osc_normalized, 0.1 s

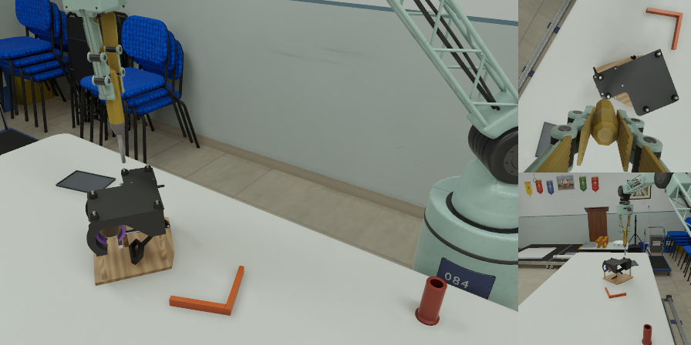R 500 -774 1148, 0 1 -100, 92 40 0, 31. Base. Camera 1096 10 1461, -73 -47 -49, -55 83 2

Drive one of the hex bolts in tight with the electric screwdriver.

[0.010, 0.012, -0.004, 0.000, 0.000, 0.000, 1.00, 0.000, 0.000, 0.000]
